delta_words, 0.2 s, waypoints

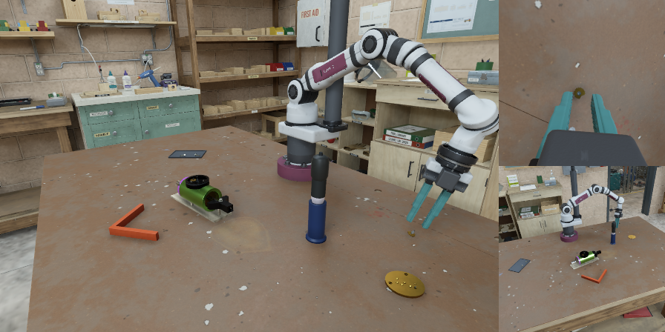R 371 362 593, -29 96 7, -86 -29 43, 23. Camera 408, -1 35 94, 100 3 0

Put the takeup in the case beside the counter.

R right 2 up 1 near 2 tipaway 4 tipleft 3
